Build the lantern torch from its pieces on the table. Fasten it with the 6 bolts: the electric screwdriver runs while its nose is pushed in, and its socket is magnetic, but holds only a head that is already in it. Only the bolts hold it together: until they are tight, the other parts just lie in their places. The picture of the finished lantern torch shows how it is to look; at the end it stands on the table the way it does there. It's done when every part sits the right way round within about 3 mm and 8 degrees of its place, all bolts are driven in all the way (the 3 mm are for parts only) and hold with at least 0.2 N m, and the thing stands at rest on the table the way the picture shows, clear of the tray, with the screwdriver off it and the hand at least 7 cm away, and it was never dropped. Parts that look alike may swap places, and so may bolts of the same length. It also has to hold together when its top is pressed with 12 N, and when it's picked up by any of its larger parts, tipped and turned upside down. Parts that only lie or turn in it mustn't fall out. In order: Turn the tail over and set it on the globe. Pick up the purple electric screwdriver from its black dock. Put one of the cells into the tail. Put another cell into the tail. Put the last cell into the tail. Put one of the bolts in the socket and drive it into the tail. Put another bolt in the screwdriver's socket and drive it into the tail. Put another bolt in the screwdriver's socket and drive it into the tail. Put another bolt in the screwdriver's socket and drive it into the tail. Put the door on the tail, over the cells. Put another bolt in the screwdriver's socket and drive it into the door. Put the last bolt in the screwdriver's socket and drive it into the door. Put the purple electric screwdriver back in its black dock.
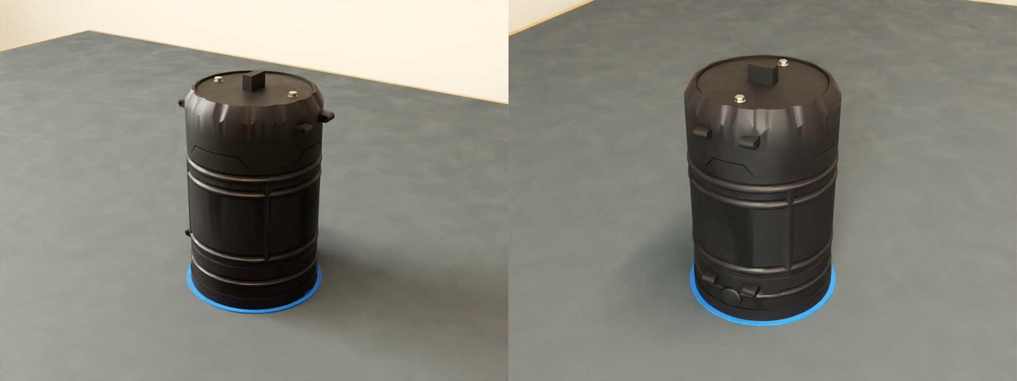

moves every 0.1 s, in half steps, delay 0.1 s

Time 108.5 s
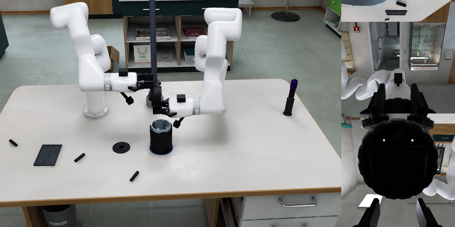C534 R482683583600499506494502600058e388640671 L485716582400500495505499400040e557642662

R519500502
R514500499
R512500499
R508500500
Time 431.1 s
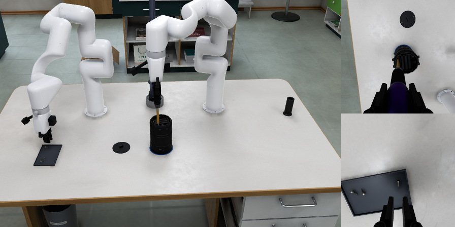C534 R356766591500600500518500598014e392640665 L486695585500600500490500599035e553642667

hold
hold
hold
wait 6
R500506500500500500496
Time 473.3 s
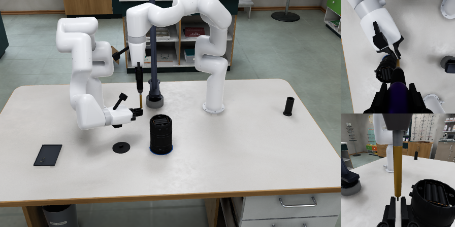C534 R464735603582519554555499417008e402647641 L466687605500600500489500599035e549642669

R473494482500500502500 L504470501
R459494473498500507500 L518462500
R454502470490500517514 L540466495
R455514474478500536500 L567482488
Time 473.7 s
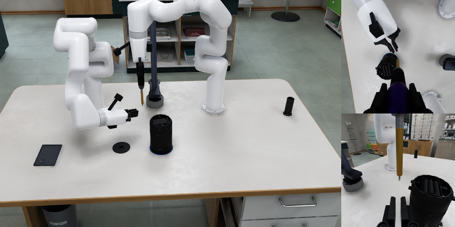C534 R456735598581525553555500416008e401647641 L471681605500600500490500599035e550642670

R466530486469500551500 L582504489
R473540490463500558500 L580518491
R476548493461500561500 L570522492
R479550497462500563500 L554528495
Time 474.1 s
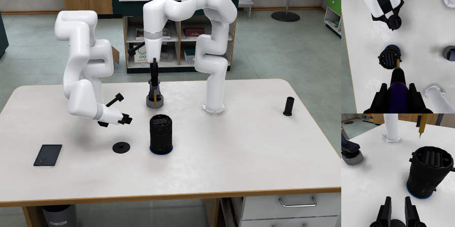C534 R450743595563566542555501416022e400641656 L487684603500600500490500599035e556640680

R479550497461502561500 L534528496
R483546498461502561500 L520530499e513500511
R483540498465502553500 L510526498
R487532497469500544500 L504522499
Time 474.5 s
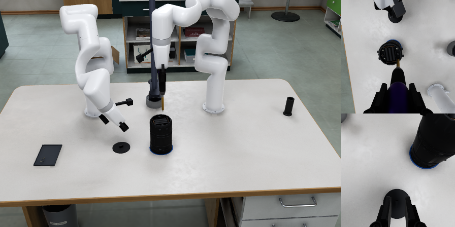C534 R445753594530593521553502415022e400640668 L492690602500600500489500599035e559640684

R489526496475500535500 L500516500
R494520499482500527500 L500512500
R492516500485500522500 L500510500
R494512499488500517500 L500508502
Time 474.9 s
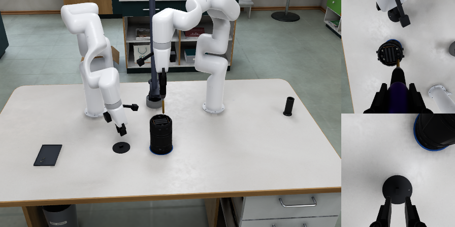C534 R443757593511599507553500415022e400640671 L492693602500600500490500599035e559640684

R494510499491500514500 L500506502
R496508499494500510500 L500502500
R496506499496500507500 L500502500
R498504500497500505500
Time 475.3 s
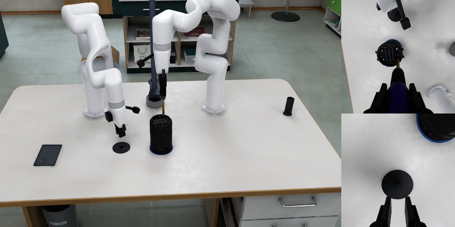C534 R442758593503600502552500415022e401640671 L492695602500600500490500599035e559640684

R498504500497500505500
R498504500497500505500
hold
hold
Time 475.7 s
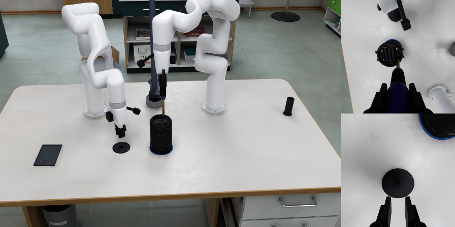C534 R442759593500600500552500415022e401640670 L492695602500600500489500599035e559640684

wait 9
R498500500
hold
hold
hold
hold
hold
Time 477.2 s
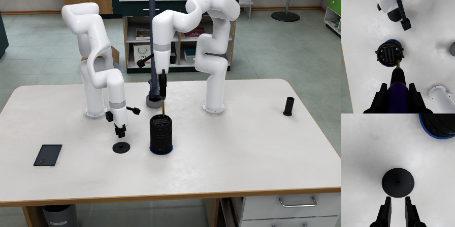C534 R442759593500600500552500415022e401640671 L492695602500600500489500599035e559640684

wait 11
R500504500
R500514500
R498528500
R498540500
R498548500500502500500
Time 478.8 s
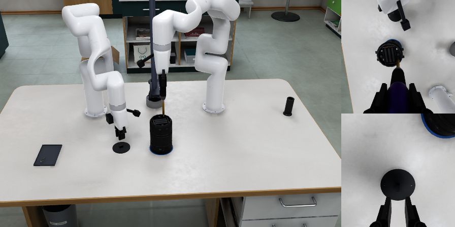C534 R442764593500600500552500415022e402640666 L492695602500600500489500599035e559640684

R500544500
R500536500
R500530500
R498524500
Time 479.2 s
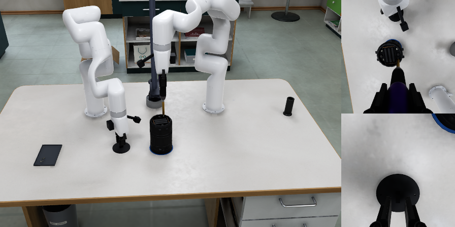C534 R441773593500600500552500414022e405641659 L492695602500600500490500599035e559640684

R500516500
R500512500
R500510500
R500508500
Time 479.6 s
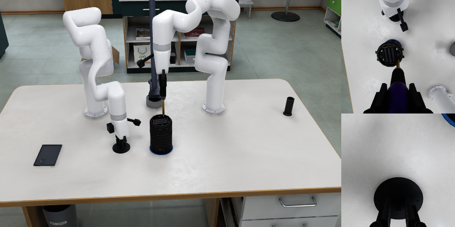C534 R441776593500600500552500414022e405642657 L492695602500600500489500599035e559640684

R500506500
hold
R500502500
R500502500500500500478
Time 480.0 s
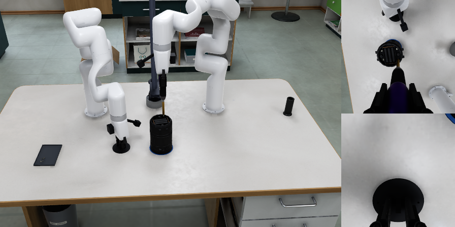C534 R441776593500600500552500414022e406642656 L492695602500600500489500599035e559640684

hold
hold
hold
hold
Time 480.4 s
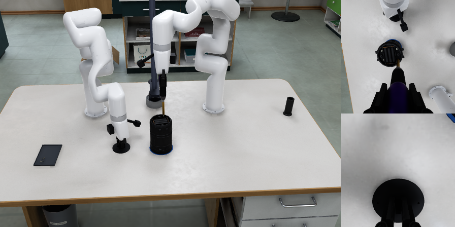C534 R441777593500600500552500414007e406642656 L492695602500600500489500599035e559640684

hold
hold
hold
hold
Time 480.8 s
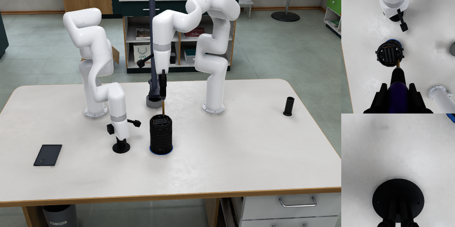C534 R441777593500600500552500414007e406642656 L492695602500600500489500599035e559640684

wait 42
L500504500
L500512498
L500516500
L500514500
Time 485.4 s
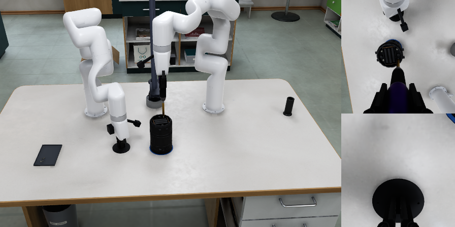C534 R441777593500600500552500414007e406642656 L492697602501600500489500599035e559640684

L500508500
hold
L500500500
L500500498
hold
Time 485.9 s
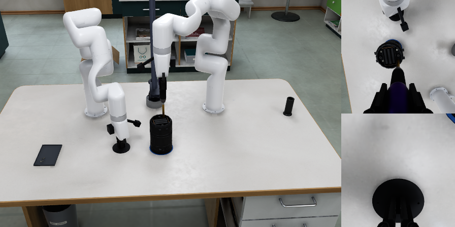C534 R441777593500600500552500414007e406642656 L492699602500600500490500599035e559640684

L502502500
L502500501
L502500501
L500500502
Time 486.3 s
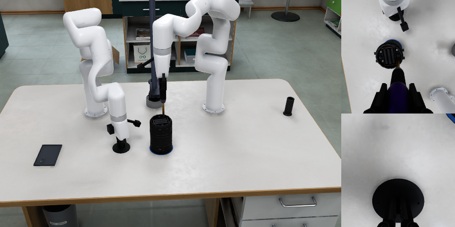C534 R441777593500600500552500414007e406642656 L492699602500600500490500599035e559640685

L499500502
L496500501
L496502501
L498502499
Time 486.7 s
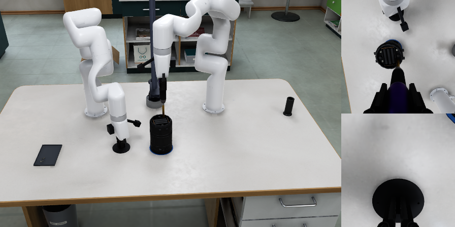C534 R441777593500600500552500414007e406642656 L492700602500600500489500599035e559640685

L500500498
L501500498
L501500498
L501502498
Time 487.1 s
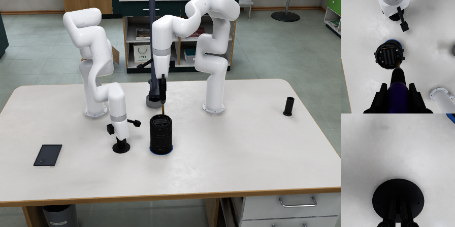C534 R441777593500600500552500414007e406642656 L492700602501600500490500599035e559640684

L502502500
hold
L500502502
hold
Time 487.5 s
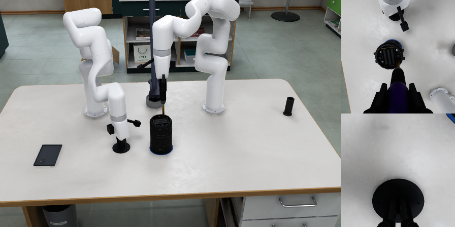C534 R441777593500600500552500414007e406642656 L492700602500600500490500599035e559640684

hold
hold
hold
Le491500506
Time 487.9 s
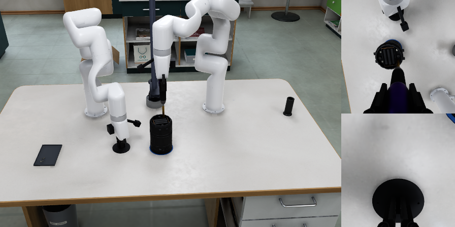C534 R441777593500600500552500414007e406642656 L492700602500600500490500599035e559640685

hold
hold
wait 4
L500506500
L500508500
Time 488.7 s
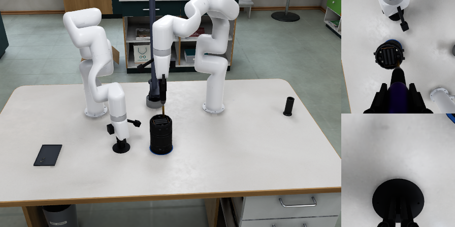C534 R441777593500600500552500414007e406642656 L492700602500600500489500599035e558640685

L500508500
L500508500
L500510500
L500510500
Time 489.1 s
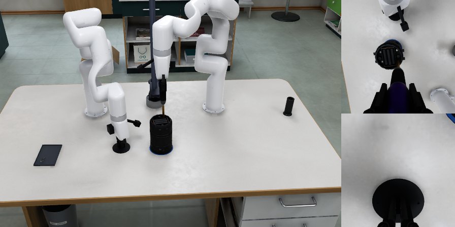C534 R441777593500600500552500414007e406642656 L492701602500600500489500599035e558640685

hold
L500510500
hold
L500510500
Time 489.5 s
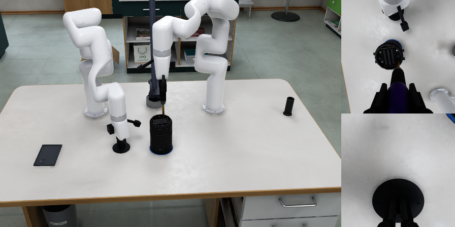C534 R441777593500600500552500414007e406642656 L492701602501600500489500599035e558640685

hold
L500510500
hold
L500510500
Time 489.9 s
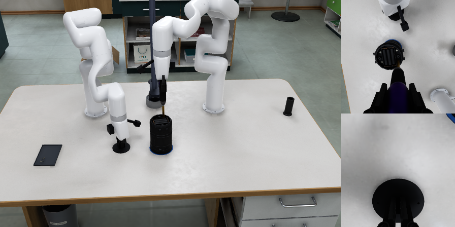C534 R441777593500600500552500414007e406642656 L492701602501600500489500599035e558640685

hold
L500510500
hold
L500510500
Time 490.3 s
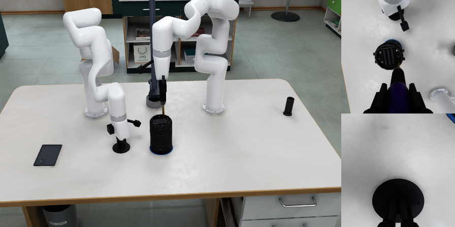C534 R441777593500600500552500414007e406642656 L492702602501600500489500599035e558640685

hold
L500510500
hold
L500510500
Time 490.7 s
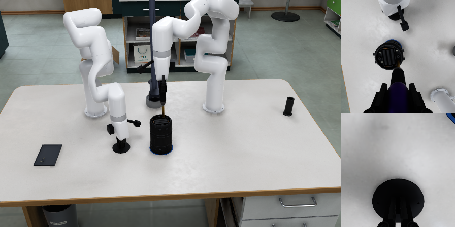C534 R441777593500600500552500414007e406642656 L492702602501600500489500599035e558640685

hold
hold
L500510502
hold
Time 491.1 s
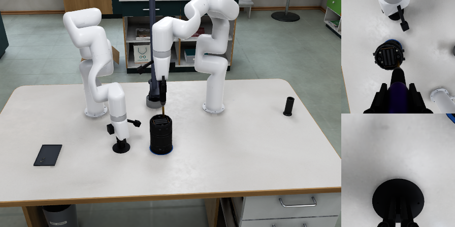C534 R441777593500600500552500414007e406642656 L492702602501600501489500599035e558640685

L500510500
hold
hold
hold
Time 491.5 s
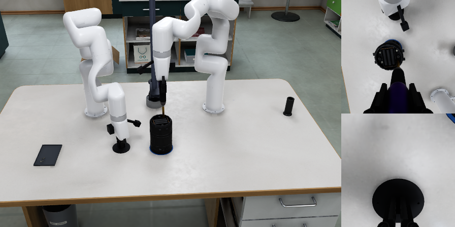C534 R441777593500600500552500414007e406642656 L492702602501600500489500599035e558640685

hold
hold
L500510500
hold
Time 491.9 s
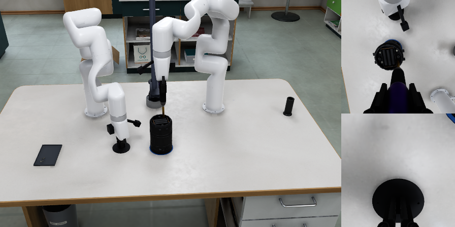C534 R441777593500600500552500414007e406642656 L492702602501600500489500599035e558640685

hold
hold
hold
hold
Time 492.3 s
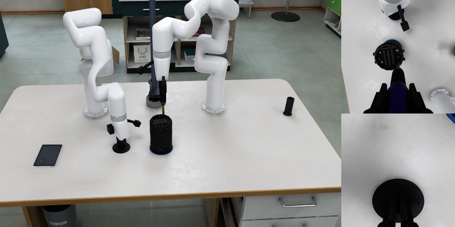C534 R441777593500600500552500414007e406642656 L492702602501600501489500599035e558640685

hold
hold
Le492500510
hold
hold
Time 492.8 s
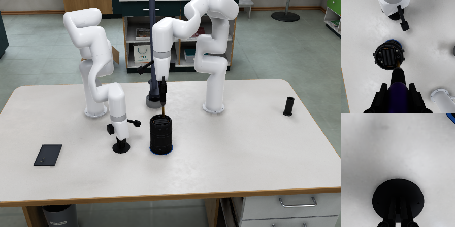C534 R441777593500600500552500414007e406642656 L492702602501600500489500599035e557640686

hold
hold
hold
hold
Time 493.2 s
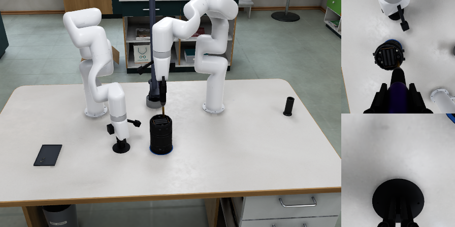C534 R441777593500600500552500414007e406642656 L492702602501600500489500599035e557640686

hold
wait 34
R500496500 L500506502
R500484500 L500494500
R500466500 L500478500
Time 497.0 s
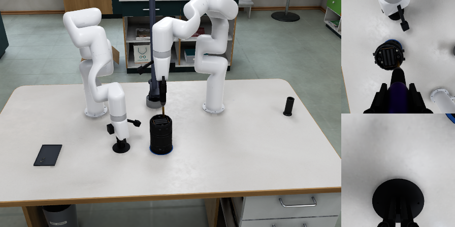C534 R441775593500600500552500414007e405642657 L492702602501600500490500599035e557640686

R500448500 L500456500
R502432500 L508432500
R508414498500504500500 L534430496
R516402498500508500500 L566450492
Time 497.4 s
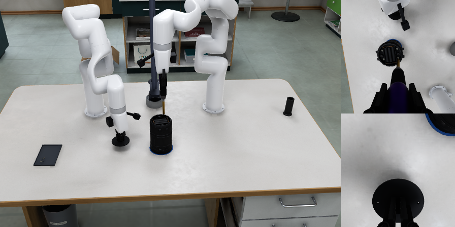C534 R442762593500600499551499414007e402640669 L495692602501600500490500599035e557640687

R524394498502510501500 L588470489
R531398501502512501500 L597496491
R539398501502512500500 L605514491
R548402501502512500500 L605514491
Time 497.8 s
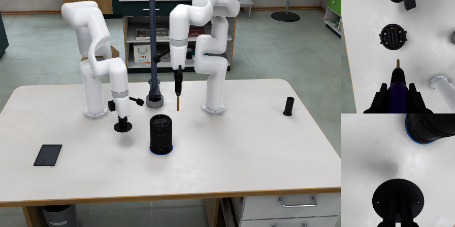C534 R448741593500600499544499410007e398640679 L515689600500600500490500599035e560641695

R555404499502512501500 L603520492
R564410499502512501500 L601520492
R574422501502512501500 L595518494
R582434501500512500500 L585514494
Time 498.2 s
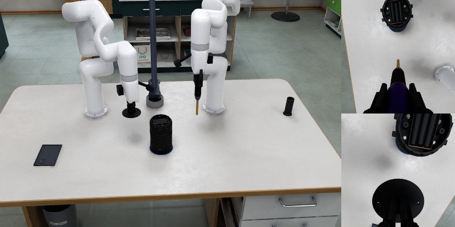C534 R461722593500600500535500406007e399640678 L536694599500600500490500599035e561642701

R591454501500512500500 L570510493
R590472499500512500500 L558506494
R579496502502508500500 L546504495
R560510500500506500500 L534504498
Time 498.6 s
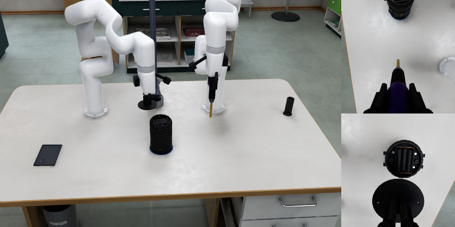C534 R479715593499600500528500404007e404640669 L549696597500600500490500599035e561642703

R545518500500506498500 L528502497
R535518500500504498500 L522498497
R525516500 L516498498
R516516500500502500500 L512498499
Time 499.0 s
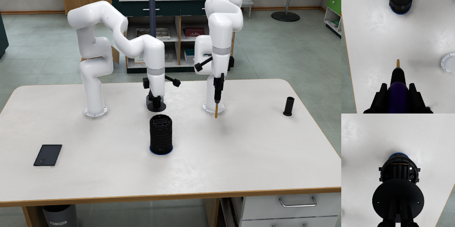C534 R486719593500600500525500403007e408641663 L554696597500600500489500599035e562642703

R513510501 L510498498
R510508500500502500500 L508498498
R508506500 L506498499
R506506499
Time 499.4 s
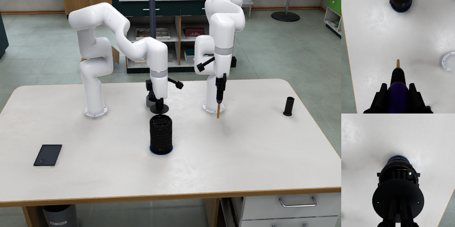C534 R489721593500600500523500403007e409641662 L556696597500600500490500599035e562642703

R504504501
R502504500 L500498500
R502500500
hold
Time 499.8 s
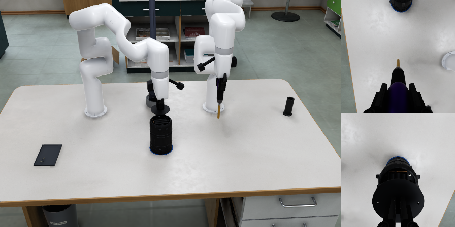C534 R489722593500600500523500403007e409641661 L556696597500600500489500599035e562642703

hold
hold
R500500500500502500500
hold
hold
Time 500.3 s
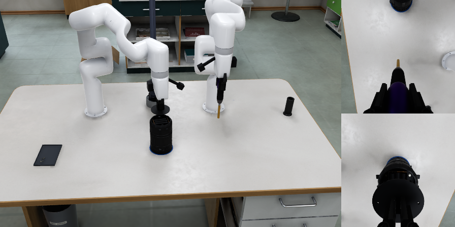C534 R489722593500600500522500403007e409641661 L556696597500600500489500599035e562642703

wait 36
R500504500
R500514500499500502500
R500528502499500506500
R501536504498500509500
R500538502498500507500
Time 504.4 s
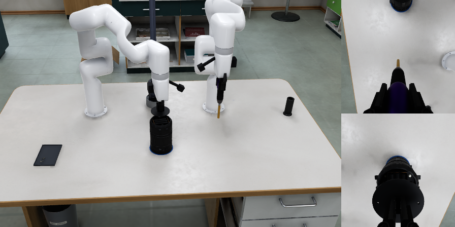C534 R490726593497600500522501403007e410642659 L556696597500600500489500599035e562642703

R500534500497500505500
R498530500499500504500
R500520500
R500516500500500502500
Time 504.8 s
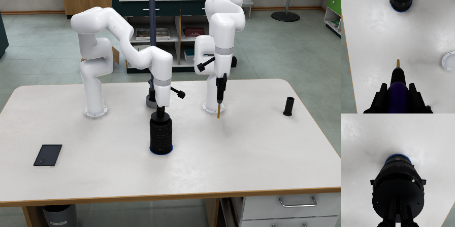C534 R490732594493600498522500403007e412643657 L556696597500600500490500599035e562642703

R500512500
R502508500
R500506500
R500506500
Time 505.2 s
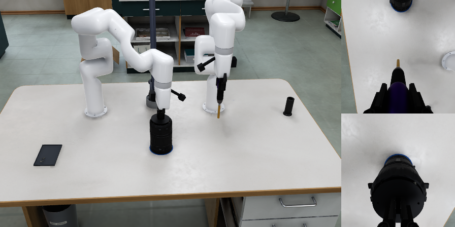C534 R490735593493600499522500403007e412643656 L556696597500600500489500599035e562642703

R500504500
R502502500
hold
R502500501
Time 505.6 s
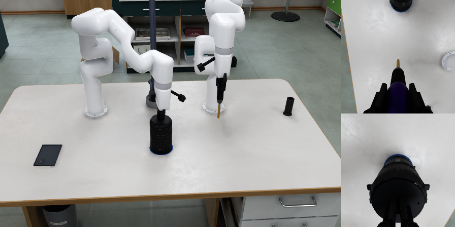C534 R490736593492600499522500403007e413643656 L556696597500600500490500599035e562642703

R502500501
hold
R502502500501500498500
R500504500501500494500
